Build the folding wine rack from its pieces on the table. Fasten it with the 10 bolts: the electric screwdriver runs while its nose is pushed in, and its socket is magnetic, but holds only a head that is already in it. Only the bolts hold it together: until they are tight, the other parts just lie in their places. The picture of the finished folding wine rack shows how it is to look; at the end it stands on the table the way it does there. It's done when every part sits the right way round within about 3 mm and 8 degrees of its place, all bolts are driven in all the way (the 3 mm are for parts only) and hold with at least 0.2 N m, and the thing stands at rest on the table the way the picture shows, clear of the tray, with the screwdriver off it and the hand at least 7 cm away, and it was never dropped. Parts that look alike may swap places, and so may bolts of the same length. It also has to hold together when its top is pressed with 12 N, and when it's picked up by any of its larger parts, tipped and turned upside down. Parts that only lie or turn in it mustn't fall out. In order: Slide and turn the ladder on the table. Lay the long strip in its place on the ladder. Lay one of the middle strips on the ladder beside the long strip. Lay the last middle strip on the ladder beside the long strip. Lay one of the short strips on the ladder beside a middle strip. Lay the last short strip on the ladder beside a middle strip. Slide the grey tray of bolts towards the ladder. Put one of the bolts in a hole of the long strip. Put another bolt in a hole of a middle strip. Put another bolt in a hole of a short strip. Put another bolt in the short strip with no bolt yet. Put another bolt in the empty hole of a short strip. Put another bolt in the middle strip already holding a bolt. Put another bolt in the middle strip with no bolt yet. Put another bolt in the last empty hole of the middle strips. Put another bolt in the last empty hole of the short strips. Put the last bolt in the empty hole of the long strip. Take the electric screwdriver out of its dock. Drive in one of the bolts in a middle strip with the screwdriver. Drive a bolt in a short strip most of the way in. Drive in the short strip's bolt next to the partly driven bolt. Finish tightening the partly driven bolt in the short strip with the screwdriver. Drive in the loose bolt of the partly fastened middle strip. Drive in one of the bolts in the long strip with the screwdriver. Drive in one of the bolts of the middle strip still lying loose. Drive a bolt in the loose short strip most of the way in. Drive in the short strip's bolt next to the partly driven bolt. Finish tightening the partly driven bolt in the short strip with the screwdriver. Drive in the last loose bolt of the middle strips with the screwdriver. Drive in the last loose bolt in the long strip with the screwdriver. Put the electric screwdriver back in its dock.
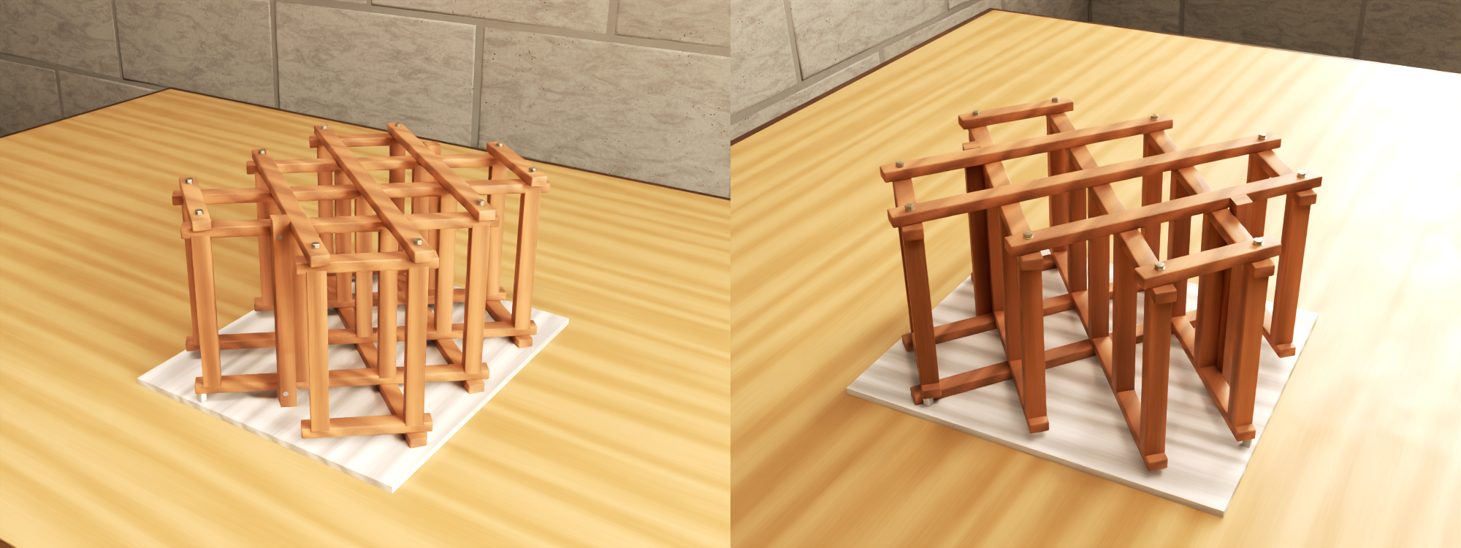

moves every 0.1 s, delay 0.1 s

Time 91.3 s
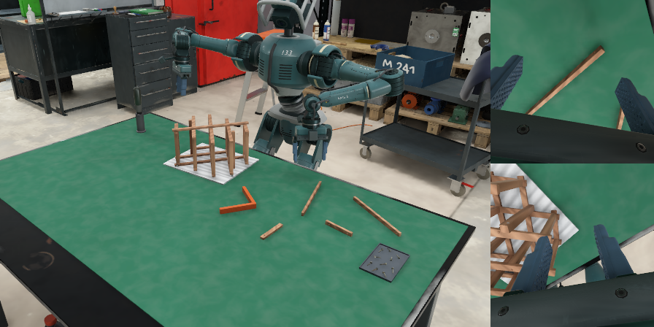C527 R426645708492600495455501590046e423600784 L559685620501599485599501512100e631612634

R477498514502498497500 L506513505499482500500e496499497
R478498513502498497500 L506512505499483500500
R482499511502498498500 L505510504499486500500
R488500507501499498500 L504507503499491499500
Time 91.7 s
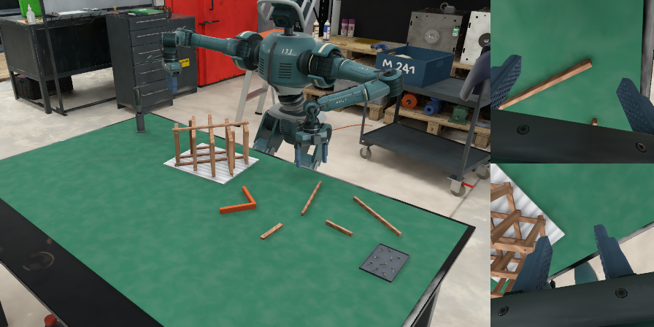C527 R415644714498600499452500588046e424601789 L562691622506599484591501541103e630612633

R493499503 L502503502500495499500
L501501501500498500500
hold
hold
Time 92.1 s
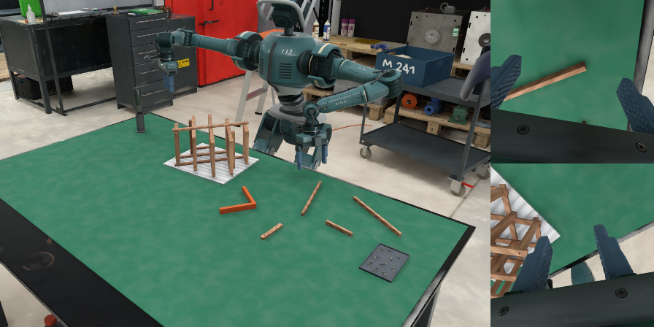C527 R413644715499600499452501588046e424601790 L562692623507598484589501545103e629612633

R500500500
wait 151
L500501499500500500497
L500501497500502500500
L499502494501505500489
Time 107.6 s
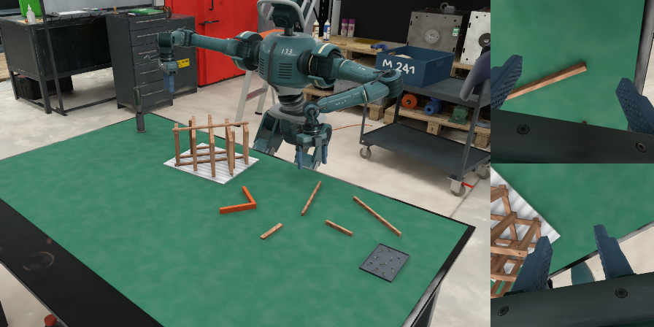C527 R413644715499600499452501588046e424601790 L562692622507598484590501543100e629612633

L499504488502509501500
L499507483503514501488
L499508481503516501500
L498508479503517501486
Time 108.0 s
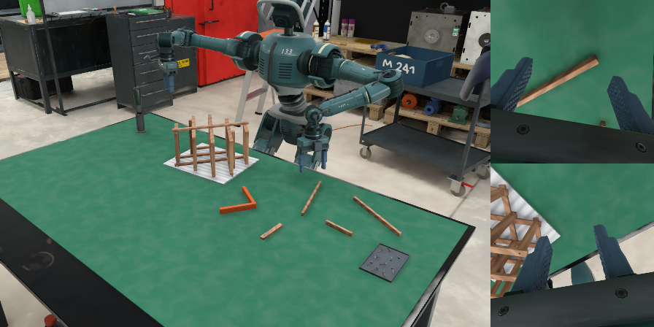C527 R414644715499600499452501588046e424601790 L562694617504599487596500528079e630613633

L498508479503518501500
L499508479503518501486
L499508479504518500500
L498508479504518500487
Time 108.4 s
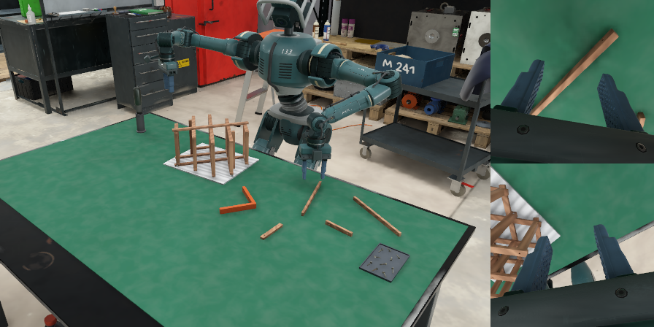C527 R414644715499600499452501588046e424601790 L562698607499600492600501502056e628613632

L499508478503518499500
L499508479503517499489
L499508480503516499500
L499509482502515500497e486499493
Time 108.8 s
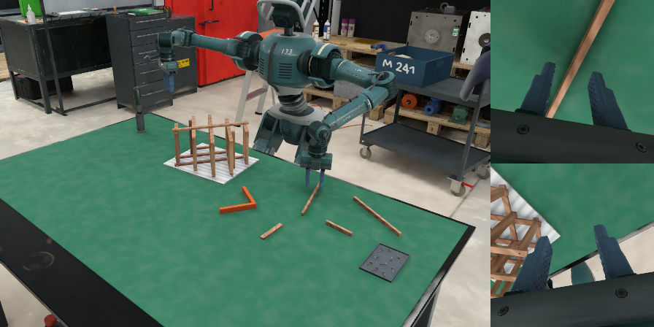C527 R414644715499600499452501588046e424601790 L561702598499600498597501475036e623613629

L500510486502512500500
L501511491501507499500
L501510496500503499500
L502507498
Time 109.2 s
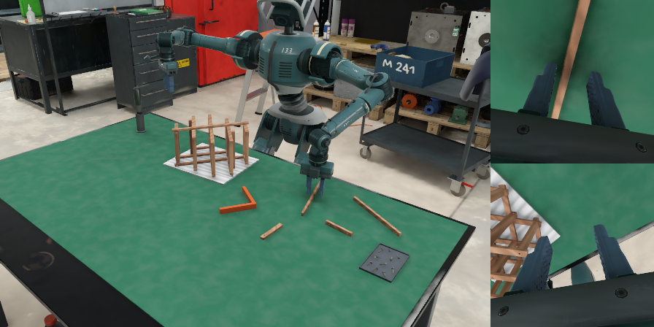C527 R413644715499600499452501588046e424600790 L561706593499600501592501461034e618614626

L504504499
L505501498500500500500
L505499498
L505499498
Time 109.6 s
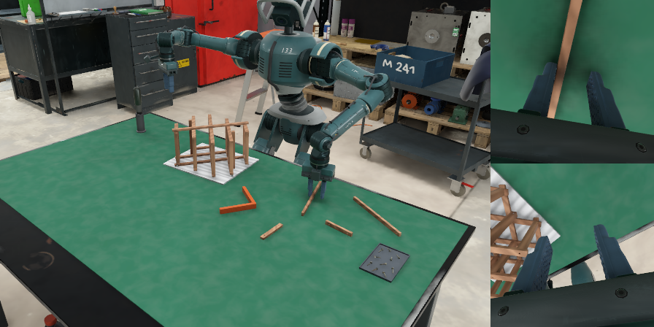C527 R413644715499600499452501588046e424600790 L563708592499600500592501460034e617615626

L505499499
L506498500
L506498506
L505498512500500500503
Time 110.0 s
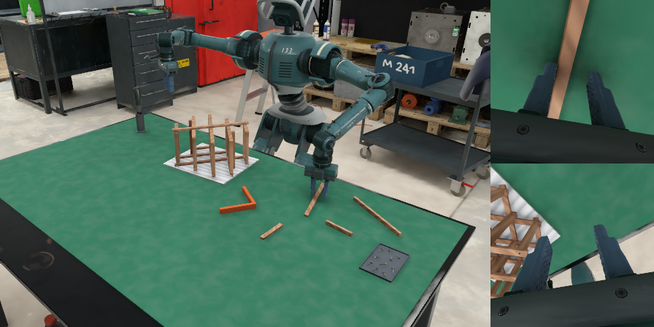C527 R413644715499600499452501588046e424600790 L565707592499600500592501461034e619614627

L505498518
L505498521
L504498522500500500495
L504498521
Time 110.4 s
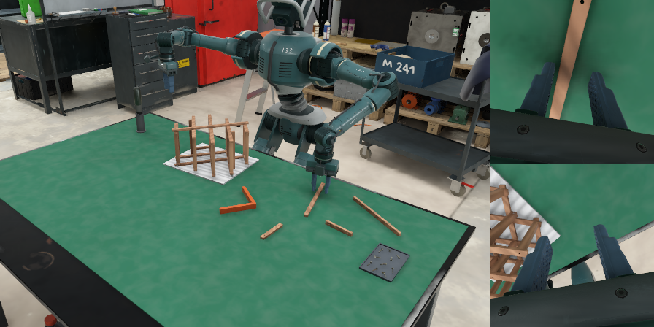C527 R414644715499600499452501588046e424600790 L567706600499600500592501460037e625614630

L503498517
L502499511
L501500506
hold
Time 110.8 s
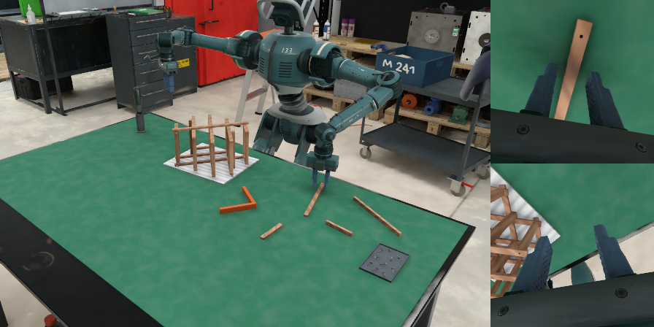C527 R414644715499600499452501588046e424600790 L568705607499600500592501460032e629614633

L500500500
hold
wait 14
L500500500500500500494
L501504500
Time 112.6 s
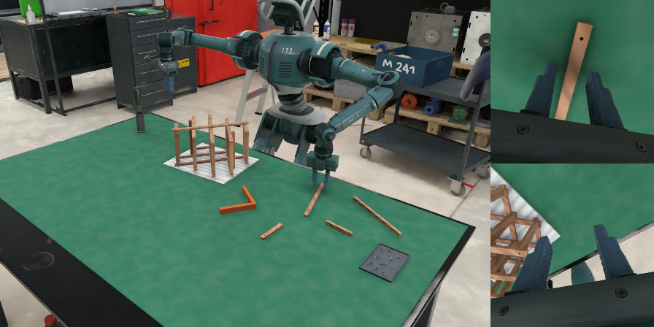C527 R413644715499600499452501588046e424600790 L568705607499600500592501460032e629614633

L501509500500500500493
L500510500
L500508500
hold
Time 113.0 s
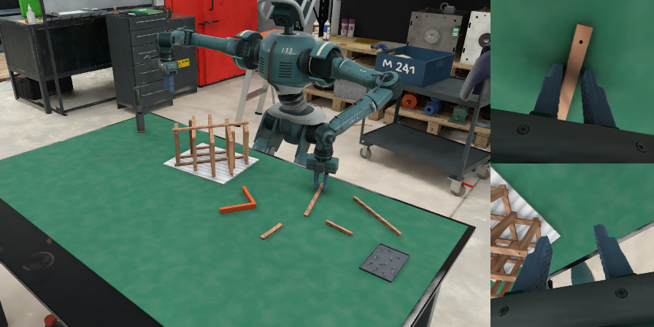C527 R413644715499600499452501588046e424600790 L569709607499600500592501460021e628615632

L500502500
L500501500500500500478
hold
hold
